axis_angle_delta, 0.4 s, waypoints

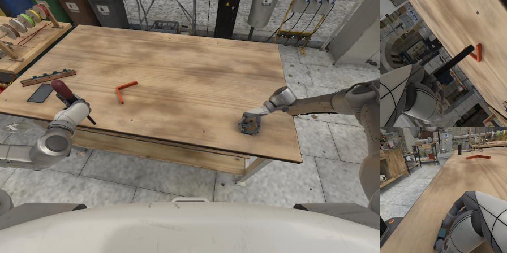R 507 -289 5, -61 17 -78, 27 96 0, 17, tips 16 27 122, 18 74 123, 6 47 80, -11 43 71. L 513 459 240, 70 71 -7, -70 70 12, 0, tips 23 -68 113, 22 -45 68, 6 -44 69, -11 -41 63. Base. Head 0 58. Camera 124 1 681, 53 0 -85, 0 -100 0

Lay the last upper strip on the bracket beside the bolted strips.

right position: 0.0 0.0 -0.1; rotation: -0.03 0.13 0.99 0.5; gripper: 0.9; thumb: 0.1 0.5 0.0; index: 0.0 -0.6 0.0; middle: 0.0 0.0 0.0; ring: 0.0 0.0 0.0
left position: 0.0 0.0 0.0; rotation: -0.82 0.57 0.00 0.4; thumb: 0.1 -0.3 -0.2; index: 0.0 0.0 -0.2; middle: -0.1 -0.7 -0.5; ring: -0.1 -0.3 -0.4
base: 0.0 0.0 0.0
